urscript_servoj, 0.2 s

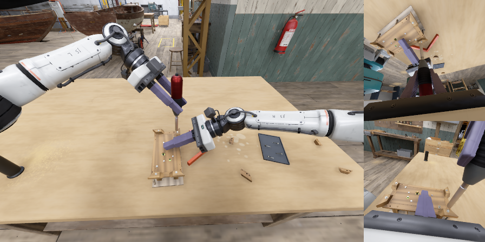R joints 84 39 -107 98 -28 31 -83, 446 41 847, -4 89 -46, 100 5 1, 0. L joints 92 24 -79 67 -51 82 114, 507 -9 987, -24 -67 -70, 94 -34 0, 36. Torso joints 273. Base. Camera 153 -3 1248, 73 -2 -68, -3 -100 0
servoj([1.4740, 0.6853, -1.8629, 1.7023, -0.4919, 0.5382, -1.4432]) # right
rq_move(255) # right
servoj([1.6025, 0.4200, -1.3855, 1.1697, -0.8937, 1.4315, 1.9973]) # left
rq_move(183) # left
set_torso([0.273])
set_base([0.000, 0.000, 0.0000])

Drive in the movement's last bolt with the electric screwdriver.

servoj([1.4754, 0.6798, -1.8745, 1.6990, -0.4991, 0.5359, -1.4378]) # right
servoj([1.5996, 0.4619, -1.3824, 1.2322, -0.8898, 1.4218, 2.0161]) # left
rq_move(252) # left
set_base([0.000, 0.000, 0.0004])
